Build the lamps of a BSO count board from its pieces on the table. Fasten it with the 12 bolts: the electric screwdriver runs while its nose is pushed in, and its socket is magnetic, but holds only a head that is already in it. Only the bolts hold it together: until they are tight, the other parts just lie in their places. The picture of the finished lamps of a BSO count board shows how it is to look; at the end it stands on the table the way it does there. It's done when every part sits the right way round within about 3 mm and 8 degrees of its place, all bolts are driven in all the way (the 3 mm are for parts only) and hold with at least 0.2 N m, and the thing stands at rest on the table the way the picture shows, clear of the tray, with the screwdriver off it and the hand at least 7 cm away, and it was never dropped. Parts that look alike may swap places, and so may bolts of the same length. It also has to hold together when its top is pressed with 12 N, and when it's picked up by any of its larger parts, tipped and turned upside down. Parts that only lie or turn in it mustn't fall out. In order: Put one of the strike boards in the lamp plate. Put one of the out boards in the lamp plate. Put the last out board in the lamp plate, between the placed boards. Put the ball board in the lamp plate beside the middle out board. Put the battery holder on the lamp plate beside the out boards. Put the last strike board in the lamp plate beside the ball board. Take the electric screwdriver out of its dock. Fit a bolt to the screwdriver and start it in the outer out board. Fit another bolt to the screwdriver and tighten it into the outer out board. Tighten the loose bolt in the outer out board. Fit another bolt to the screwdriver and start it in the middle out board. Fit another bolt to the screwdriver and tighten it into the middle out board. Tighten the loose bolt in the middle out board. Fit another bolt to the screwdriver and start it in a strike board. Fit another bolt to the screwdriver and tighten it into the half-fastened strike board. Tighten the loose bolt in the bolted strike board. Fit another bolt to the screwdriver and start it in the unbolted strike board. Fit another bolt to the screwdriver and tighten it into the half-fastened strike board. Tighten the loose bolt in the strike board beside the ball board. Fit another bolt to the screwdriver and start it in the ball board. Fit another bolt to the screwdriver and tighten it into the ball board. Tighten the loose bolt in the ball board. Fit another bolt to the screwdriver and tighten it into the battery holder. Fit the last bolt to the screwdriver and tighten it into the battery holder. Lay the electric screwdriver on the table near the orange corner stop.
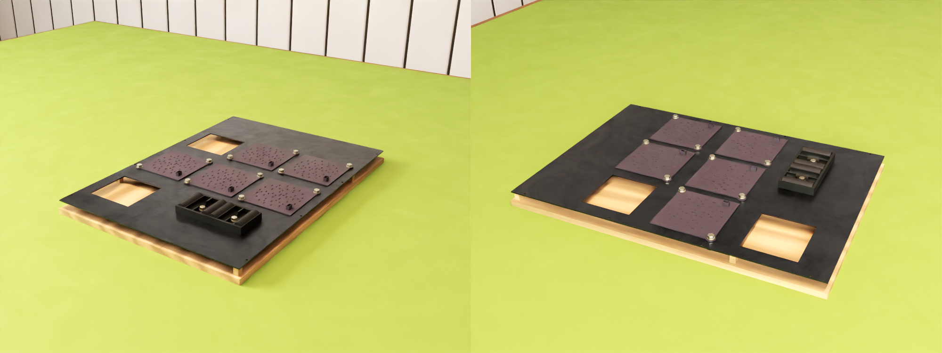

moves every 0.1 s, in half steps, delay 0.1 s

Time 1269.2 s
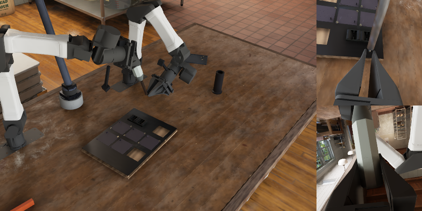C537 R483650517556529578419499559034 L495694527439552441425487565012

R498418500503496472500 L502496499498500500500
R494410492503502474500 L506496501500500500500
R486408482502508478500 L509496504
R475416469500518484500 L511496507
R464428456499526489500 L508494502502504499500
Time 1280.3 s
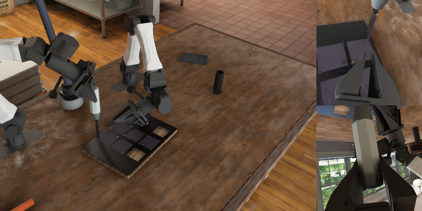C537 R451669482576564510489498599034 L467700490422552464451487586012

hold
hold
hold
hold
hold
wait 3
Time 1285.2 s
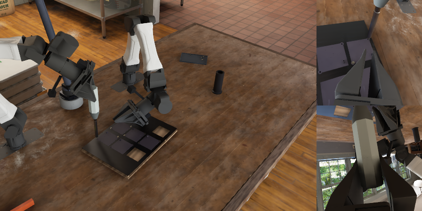C537 R451668482576565510490497599034 L467700490422552464451487586012

hold
hold
R527462501
hold
hold
hold
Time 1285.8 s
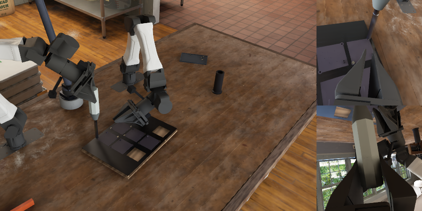C537 R451669483576565510489497599034 L467700490422552464451487586012

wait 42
R527456499
R528458497
R530460497497502479500
R528464497
R526468496
R523472498499500481500
R523472498498500483500
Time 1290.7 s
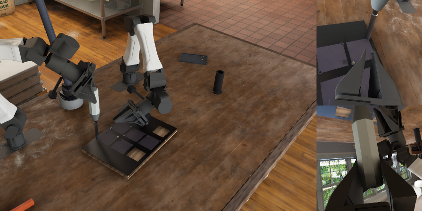C537 R451670482576565509490498599034 L467700490422552464451487586012

R521472499
R521474497
R521474497498500485500
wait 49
R519478497
R513488497500500492500
R504504499500500498500
R491526496500500508500
R475550494499500518500
R458572493499500529500
R444588494498500539500
R433596495499500545500
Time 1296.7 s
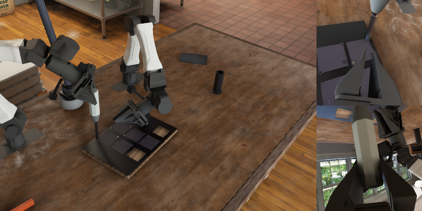C537 R451671481575565508491498600034 L467700490422552464451487586012

R427602496498500549500
hold
R426602498
hold
hold
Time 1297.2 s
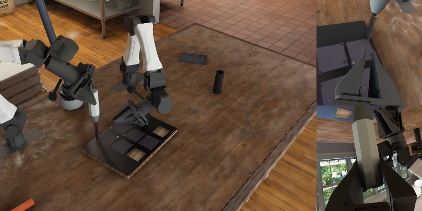C537 R450672481576565508491498600034 L467700490422552464451487586012

hold
hold
R426602498
hold
R427602496
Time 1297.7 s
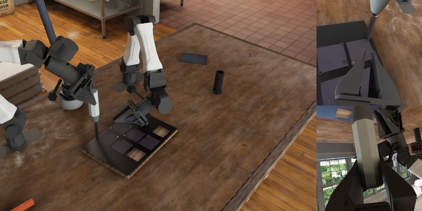C537 R450672481576565508491498600034 L467700490422552464451487586012

hold
hold
hold
hold
R429600496
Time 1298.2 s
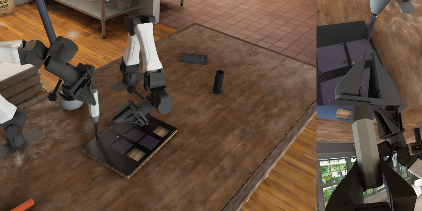C537 R450672481576565508491498600034 L467700490422552464451487586012

hold
hold
hold
hold
hold
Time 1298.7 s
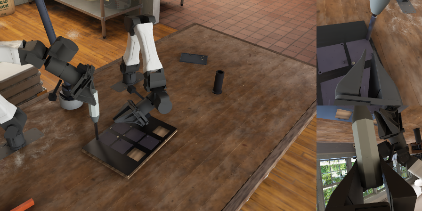C537 R450673481575565508491498600034 L467700490422552464451487586012

hold
hold
hold
hold
hold
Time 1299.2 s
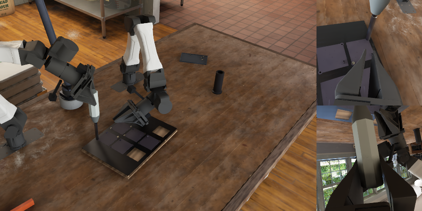C537 R450673481575565508491498600034 L467700490422552464451487586012

hold
R427598496
hold
hold
hold
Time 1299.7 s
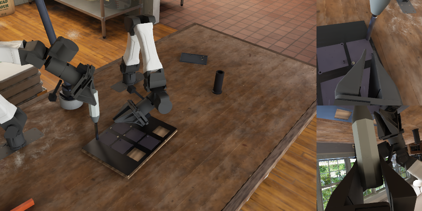C537 R450673481576565509490499599034 L467700490422552464451487586012

hold
hold
hold
hold
hold
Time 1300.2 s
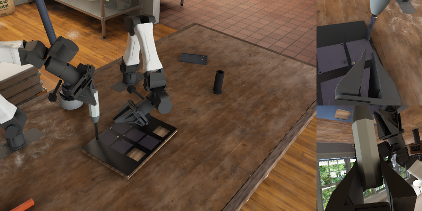C537 R450673481576565509490499599034 L467700490422552464451487586012

hold
hold
hold
hold
hold
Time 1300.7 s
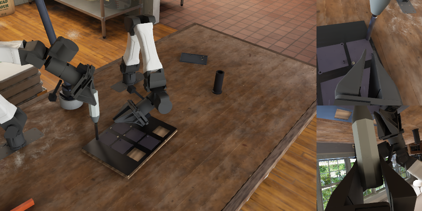C537 R450673481576565509490499599034 L467700490422552464451487586012

hold
hold
hold
hold
hold
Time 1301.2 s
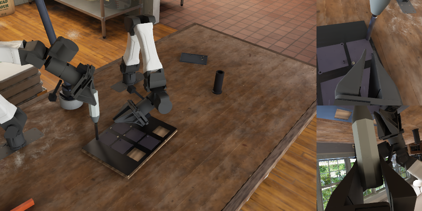C537 R450673481576565509490499599034 L467700490422552464451487586012

L499500496
hold
hold
hold
hold
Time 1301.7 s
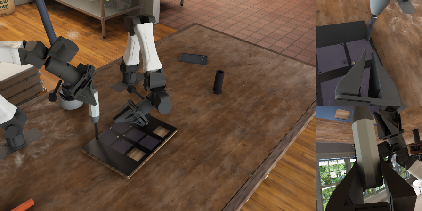C537 R450673481576565509490499599034 L467700490422552464451487586012

hold
hold
hold
hold
hold
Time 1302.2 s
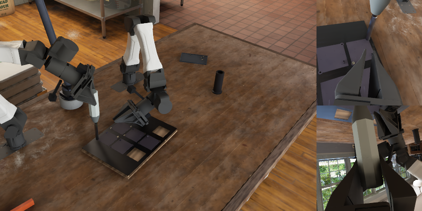C537 R450673481576565509490499599034 L467700490422552464451487586012

hold
hold
hold
hold
hold
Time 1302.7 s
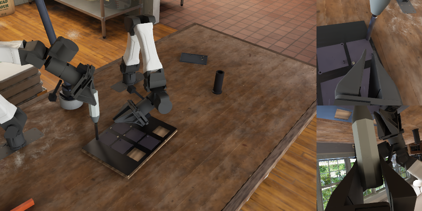C537 R450673481576565509490499599034 L467700490422552464451487586012

hold
hold
hold
hold
hold
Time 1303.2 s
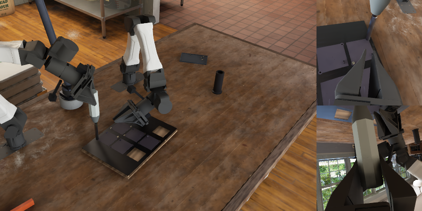C537 R450673481576565509490499599034 L467700490422552464451487586012

hold
hold
hold
hold
hold
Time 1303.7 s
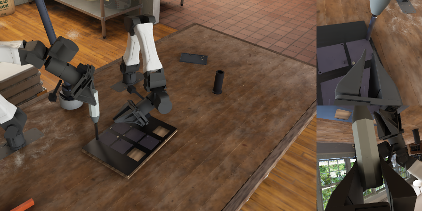C537 R450673481576565509490499599034 L467700490422552464451487586012

hold
hold
hold
hold
hold
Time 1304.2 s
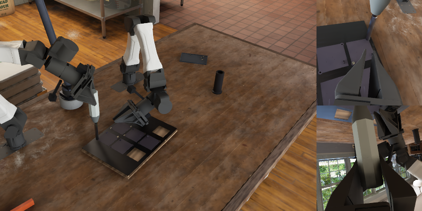C537 R450673481576565509490499599034 L467700490422552464451487586012

hold
hold
hold
hold
R431592495498502549500
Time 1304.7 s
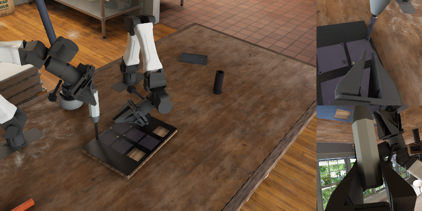C537 R450673481576565509490499599034 L467700490422552464451487586012

R437584496499500545500
R447570497498500539500
R462554496498500531500
R475536494501500521500
R486518488503498513500
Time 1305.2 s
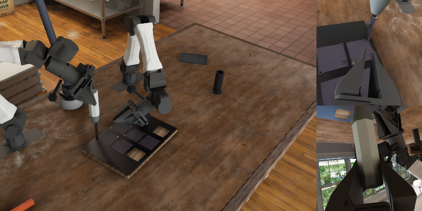C537 R450672481576565509489498599034 L467700490422552464451487586012

R495508478510498509500
R502504468517500506500
R504504453526502504500
R505506441530502504500
R507508432534502503500
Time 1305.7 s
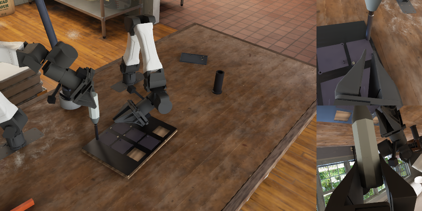C537 R451671475575563520489482598034 L467700490422552464451487586012

R509512426535502501500
R509512426533502498500
R510512430530502495500
R510504443524500494500
R513494458517500492500
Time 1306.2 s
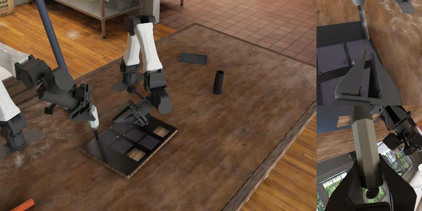C537 R452673464575554537489454588034 L467700490422552464451487586012

R513480472511498490500
R514464487505496487500
R513448497503494486500
R512436503502492484500
R513434505
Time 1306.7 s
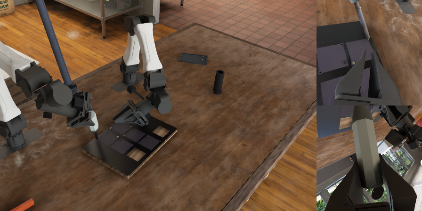C537 R452671461575552541490448585034 L467700490422552464451487586012

R511440505
R511448505
hold
hold
hold
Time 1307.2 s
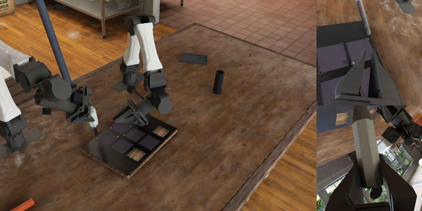C537 R452668461575552541490448585034 L467700490422552464451487586012

hold
hold
hold
hold
L499500496
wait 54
R512462511497496487500 L508498500498498500500
R513460520492498490500 L521494505498494500500
R520456528482502491500 L538494512498490500500
R527450538471504493500 L557494521498484500500
R536442544464508489500 L567494527498480500500
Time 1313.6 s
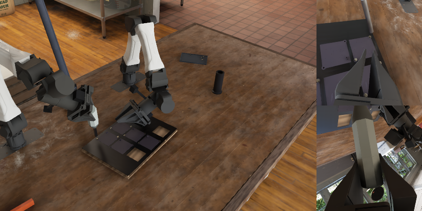C537 R453669465573558535493455589034 L472700490425552460447488584012

R542440546461512484500 L569492528500478500500
R541442548460516479500 L560492526500482500500
R541442550463520476500 L544494523500488500500
R543438550467522469500 L526496519500492500500
R542436552473524462500
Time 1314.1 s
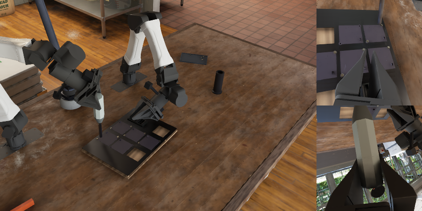C537 R458666476576565506506484598034 L484700495430552451437487576012

R541438550478524457500
R541440543485524453500
R539446535491522454500
R533452523495518455500
R530454514500514459500
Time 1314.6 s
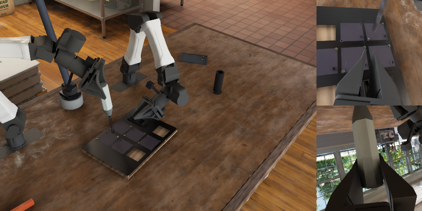C537 R461666483584553489517494598034 L484700495430552451436487576012

R526454504501510463500
hold
hold
R522442502
hold
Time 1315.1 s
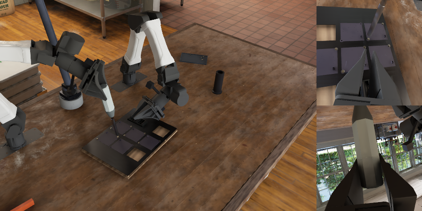C537 R462668483586550486520495598034 L484700495430552450436487576012

R522440502505504472500
hold
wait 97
R522440502
R524444502505502472500
R526450504504502474500
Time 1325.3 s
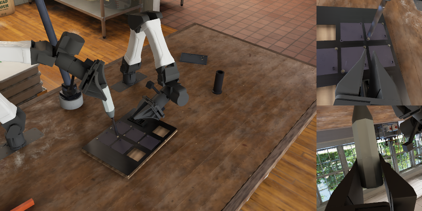C537 R462668483586550486520494598034 L484700495430552450436487576012

R525454506506500475500
R525456506
R525458506
R523460506506502477500
R523460506505502479500
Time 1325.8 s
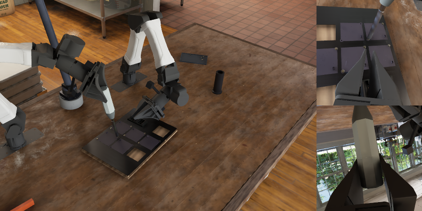C537 R462671484585550486519494598034 L484700495430552450436487576012

R524460504505502481500
R526464503504502484500
R531468502504502493500
R539472502502502500500
R547476502502502509500
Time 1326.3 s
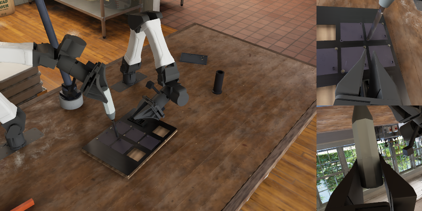C537 R464671483583554485520496598034 L484700495430552450436487576012

R549478502502502515500
R549480502502502515500
R543480503501502511500
R534480503502500507500
hold
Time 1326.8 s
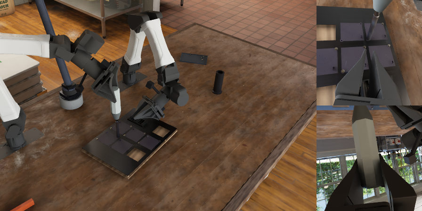C537 R470671484575564484521499598034 L484700495430552450436487576012

hold
hold
hold
hold
hold
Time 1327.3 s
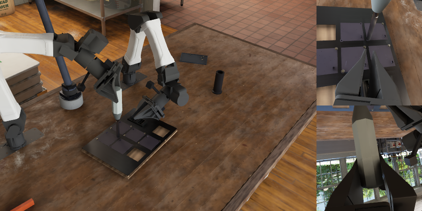C537 R471671484574566485521499598034 L484700495430552450436487576012

hold
hold
hold
hold
hold
